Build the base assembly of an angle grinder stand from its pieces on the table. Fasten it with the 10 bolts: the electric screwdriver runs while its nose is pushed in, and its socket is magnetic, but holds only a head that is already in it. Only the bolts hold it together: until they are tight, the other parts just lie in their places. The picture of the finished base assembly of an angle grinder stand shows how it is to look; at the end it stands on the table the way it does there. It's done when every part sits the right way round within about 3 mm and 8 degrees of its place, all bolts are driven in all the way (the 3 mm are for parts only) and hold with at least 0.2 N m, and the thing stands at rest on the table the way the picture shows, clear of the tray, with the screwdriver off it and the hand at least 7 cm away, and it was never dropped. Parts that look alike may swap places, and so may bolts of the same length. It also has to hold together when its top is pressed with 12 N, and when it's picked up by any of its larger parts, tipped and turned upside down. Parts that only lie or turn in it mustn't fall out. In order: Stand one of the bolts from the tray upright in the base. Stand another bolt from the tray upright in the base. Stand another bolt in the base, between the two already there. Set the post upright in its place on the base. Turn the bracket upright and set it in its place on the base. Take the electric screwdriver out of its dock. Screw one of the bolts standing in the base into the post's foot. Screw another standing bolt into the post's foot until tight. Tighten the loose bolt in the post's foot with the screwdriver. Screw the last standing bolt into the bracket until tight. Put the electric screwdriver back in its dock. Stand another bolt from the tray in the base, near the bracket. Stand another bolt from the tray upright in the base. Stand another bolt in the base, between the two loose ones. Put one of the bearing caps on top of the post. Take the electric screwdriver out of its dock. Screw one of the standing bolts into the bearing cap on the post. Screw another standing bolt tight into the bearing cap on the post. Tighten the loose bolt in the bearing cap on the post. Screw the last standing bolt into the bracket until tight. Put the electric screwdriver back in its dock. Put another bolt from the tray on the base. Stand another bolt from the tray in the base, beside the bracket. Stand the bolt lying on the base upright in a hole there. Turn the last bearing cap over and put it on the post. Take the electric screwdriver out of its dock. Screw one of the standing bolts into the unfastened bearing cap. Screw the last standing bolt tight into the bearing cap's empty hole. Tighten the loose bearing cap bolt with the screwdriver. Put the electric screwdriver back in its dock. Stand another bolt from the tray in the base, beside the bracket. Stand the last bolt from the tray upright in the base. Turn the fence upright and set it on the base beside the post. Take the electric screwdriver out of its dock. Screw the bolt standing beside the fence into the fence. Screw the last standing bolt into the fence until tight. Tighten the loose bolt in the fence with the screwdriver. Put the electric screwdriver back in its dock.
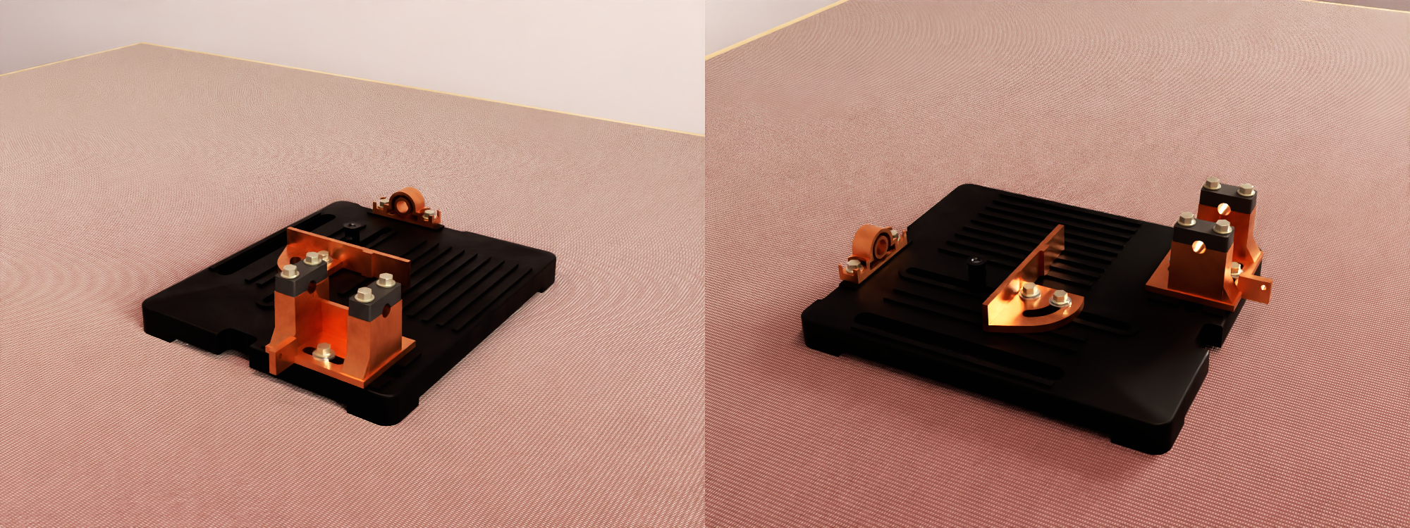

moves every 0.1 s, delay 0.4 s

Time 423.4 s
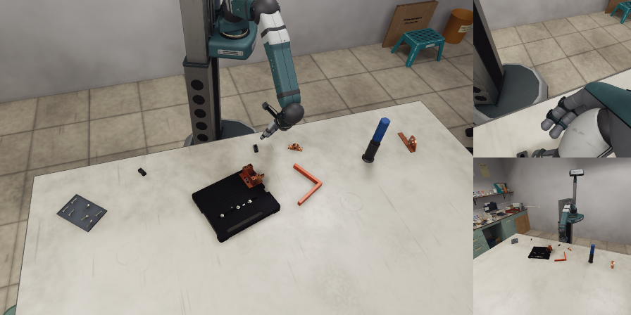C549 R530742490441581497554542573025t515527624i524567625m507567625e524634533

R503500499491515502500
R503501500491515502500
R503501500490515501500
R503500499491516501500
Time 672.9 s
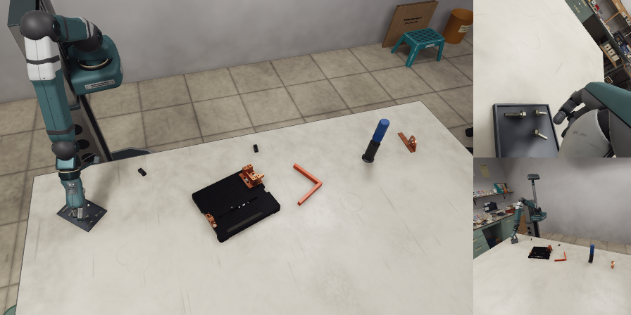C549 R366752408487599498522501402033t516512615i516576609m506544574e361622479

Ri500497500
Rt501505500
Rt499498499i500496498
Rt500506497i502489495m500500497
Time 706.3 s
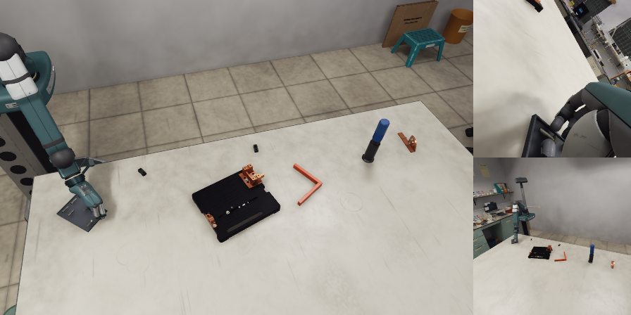C549 R377759407498597475574485434005t518533606i518562607m507543574e330634471

Rt499500502i500499502
Rt499500502i500498502
R500501500m500500501
Rt500503500i500496500
Rt500503500i500496500
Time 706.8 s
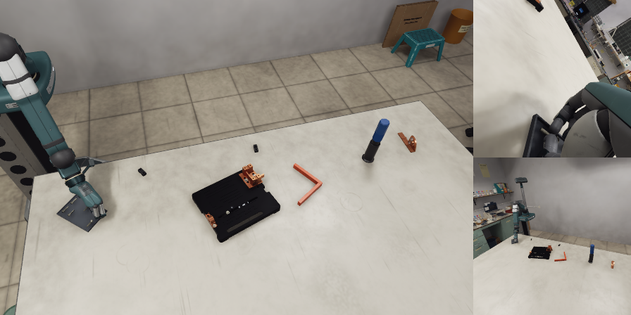C549 R377759407498597475574485434001t518535606i519558607m506543573e330634471

Rt500503500i500496500
Rt500499500i500499500
Rt501502498i501497498m500500499
Rt501503498m500500497
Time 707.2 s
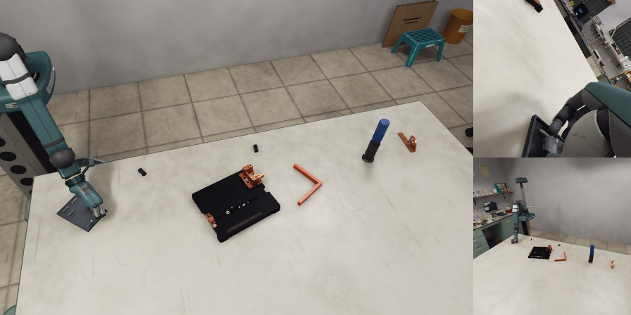C549 R377759407498597475574485434000t518538606i519555607m506543574e330634471

Rt501505498i501495498
Rm500500497
Rt500505498i500494497m500500497
Rt500506497i501494496m500500497
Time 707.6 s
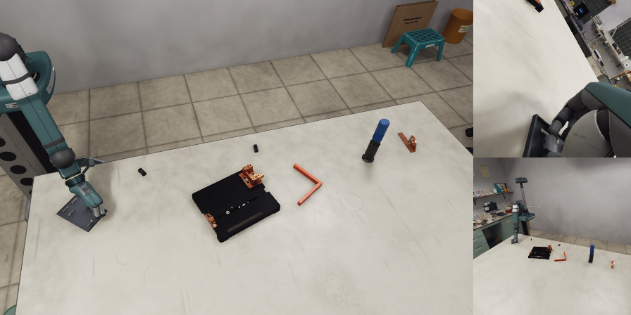C549 R377759407498597475574485434000t518539606i519554607m506543573e330634471

Rt501507497i502493496m500500497
Rm500500497
Rt501508496i501492495
Rm500501498
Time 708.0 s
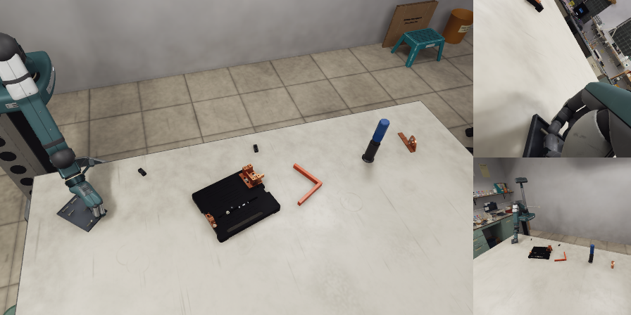C549 R377759407498597475574485434000t518539606i519553608m506543569e330634471

Ri500491494m500501498
Rt502509496m500501498
Rm500501498
hold
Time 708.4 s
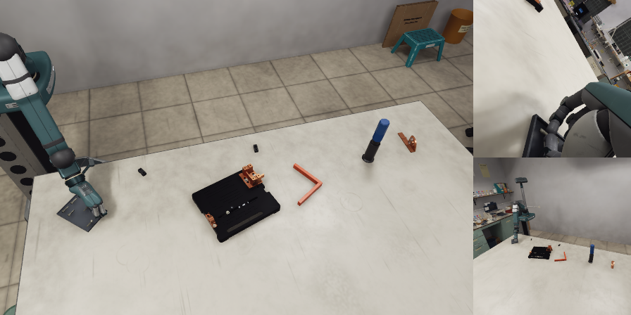C549 R377759407498597475574485434000t517540605i519553608m506544566e330634471

Rt502506497i496495497
Rt502503498i495497498m500500501
Rt503502499i496498499m500499503
R499499499m500499504
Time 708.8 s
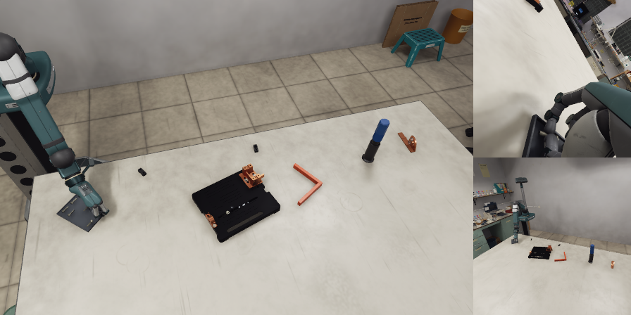C549 R377758407498597475574485434000t517540606i525551607m506545564e330634471

R499495499m500499504
R500490500
R500486500t501504498
R500487500t501505498i501496497
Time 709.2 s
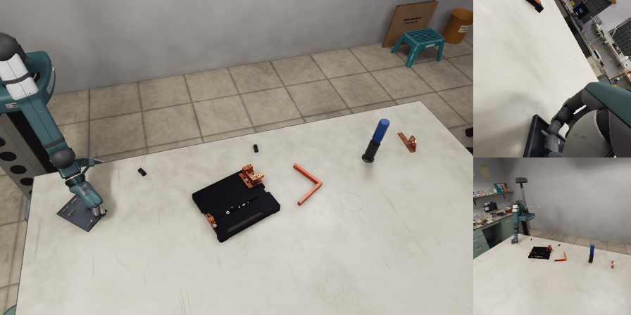C549 R377759407498597475574485434000t517539606i519553608m506544565e330634471

R500490500i501495497m500500499
Rt501506497
R500498500i500494496
Rt500507496i501493496m500500499
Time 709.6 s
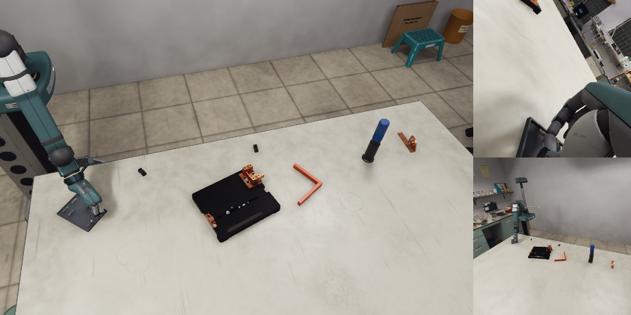C549 R377754407498597475574485435000t519539606i519553608m506544568e329630473

Rm500501498
Rt501508496
Ri501492495m500501498
Rt501509495i501491494
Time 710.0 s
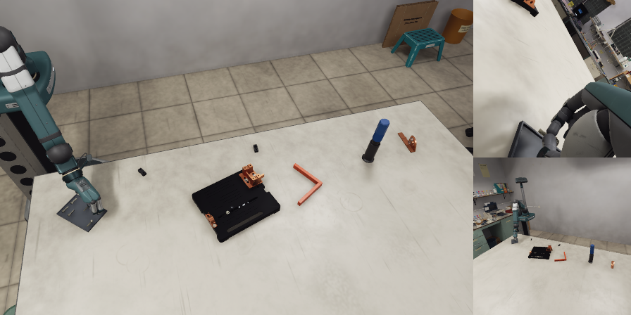C549 R377753407498597475574485435000t519539606i519553608m506544567e329629473

Rt501510495m500500498
R500497500t501510494
R499492500i500490493
R499486500m500500499
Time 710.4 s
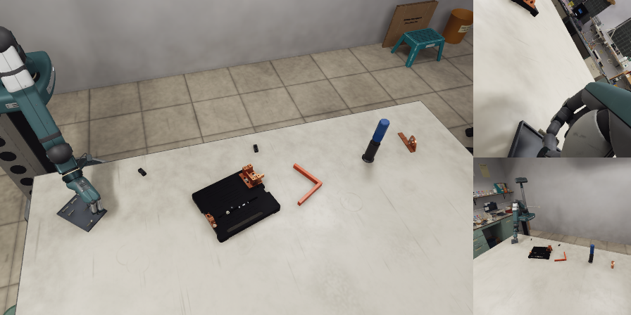C549 R377753407498597475574485434000t519539606i519553608m506545565e329629473

R499481500
R500480499
R500483499
R500488499
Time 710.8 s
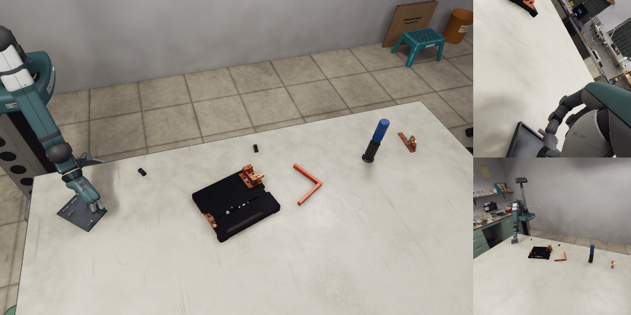C549 R377751407497597475574485434000t519539606i521553608m506545563e328627474

hold
hold
hold
hold
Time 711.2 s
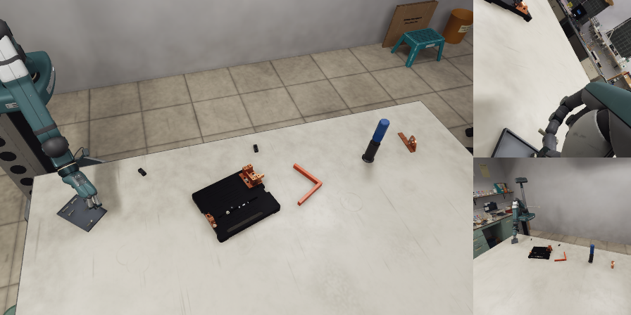C549 R377743407497597475574485434000t519539606i521553608m506545563e326623477

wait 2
B501500500
B507500500
B517500500
B530500500
B542500500
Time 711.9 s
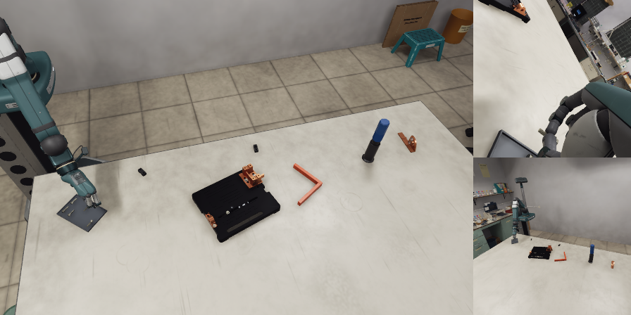C549 R377743407497597475574485434000t519539606i521553608m506545563e326622477

B552500499
R500500500 B559500499
B565500499
B568500500
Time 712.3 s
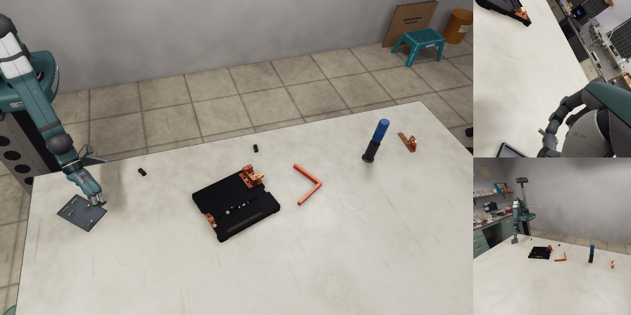C549 R388742410498597475574485434000t519539606i521553608m506545563e336622480

B569500499
B568500499
B564500499
R500500500 B558500500
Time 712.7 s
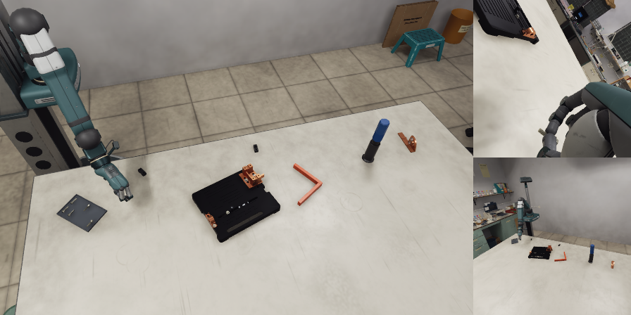C549 R409742415497597475574485434000t519539606i521553608m506545563e361622486

R500500500 B550500500
B541500500
B529500500
B517500500
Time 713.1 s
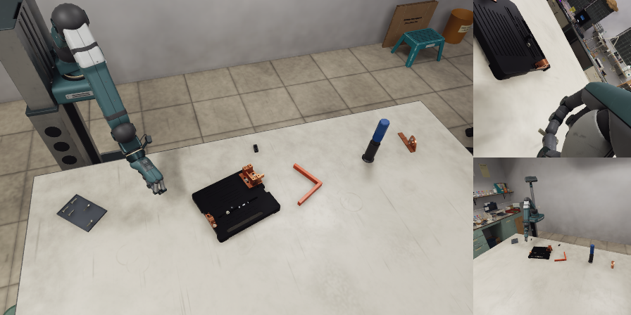C549 R435743422497597475574485434000t519539606i521553608m506545563e387622493

hold
hold
hold
Rt502510494
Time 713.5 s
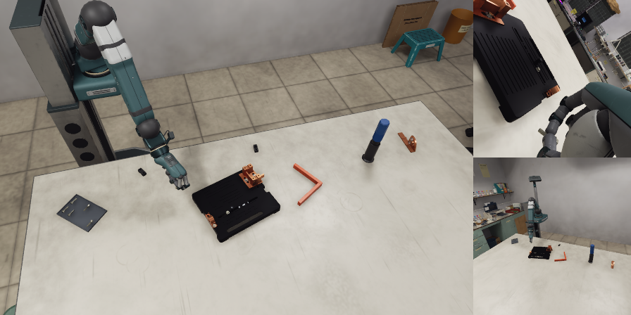C549 R451743426497597475574485434000t519539606i521553608m506545563e399622496

hold
hold
hold
hold
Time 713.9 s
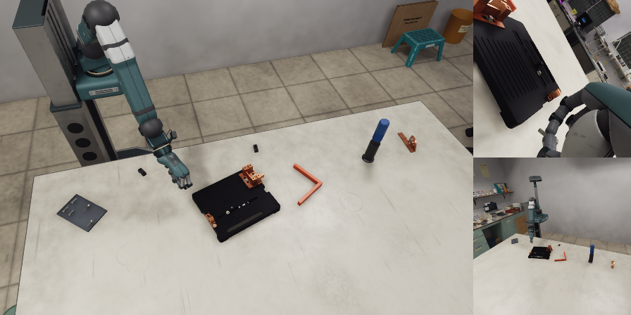C549 R451743426497597475574485434000t519539606i521553608m506545563e400622496

hold
hold
hold
hold
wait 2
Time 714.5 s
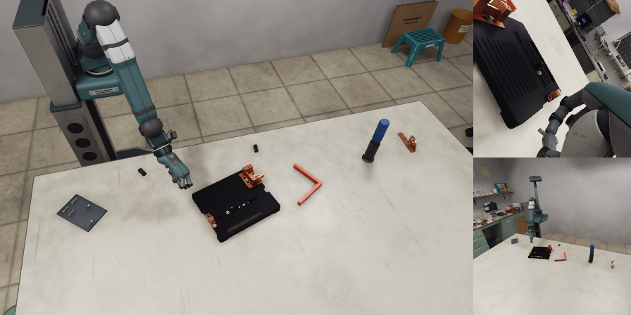C549 R451743426497597475574485434000t519539606i521553608m506545563e399622496

hold
Ri500490493
R503500499
R507501498501501499500
R515502495503502497500
R523503493504503495500i502491494
R531503491505504494500
R537504491506505493500
R541505491507506493500
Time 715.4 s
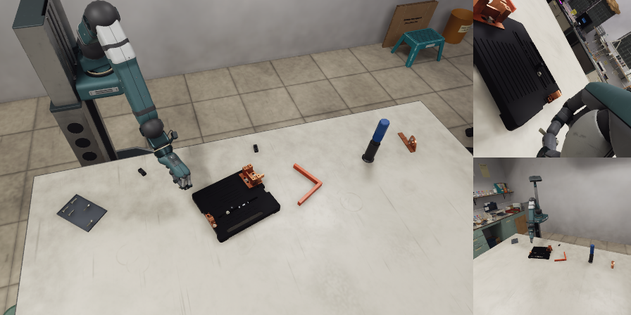C549 R453743425499597477573485433000t519539606i519553608m506545563e401624496

R543506492507506492500
R544507492507506492500
R544506493507506493500
R543505495507506493500
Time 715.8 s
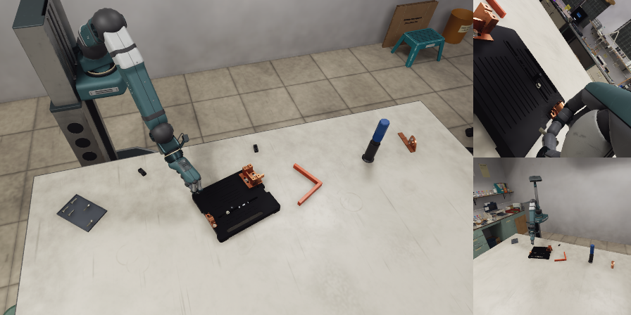C549 R466744422505599484567485428000t519539606i519553608m506545563e407631494

R543505498507505493500
R543505499507506493500
R544505499507506493500
R541505499506505494500
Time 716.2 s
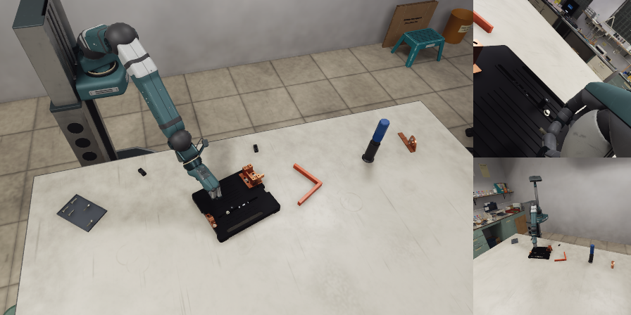C549 R486747419515599495558487420000t520539606i519553608m506545563e414642492

R536505500505504494500t501509495
R527503501504504496500
R518502501503503497500
R510501501
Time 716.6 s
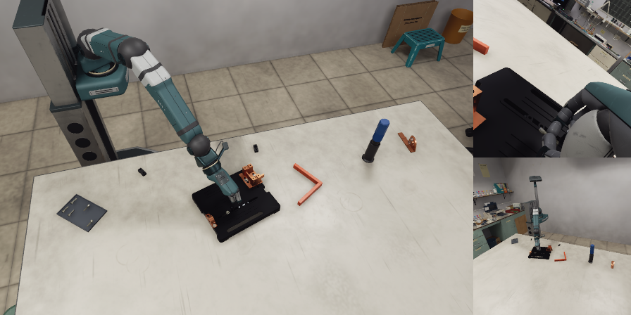C549 R502749418523597503551490415000t520539606i519553608m506545563e421655492

R504500501
hold
Rt500509495
hold
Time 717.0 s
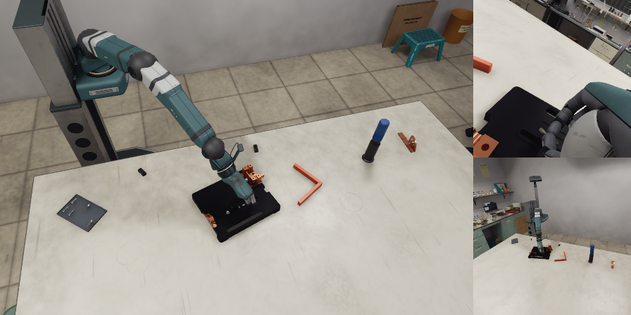C549 R513751419528596507547493412000t520539606i519553608m506545563e423664492

hold
hold
hold
hold
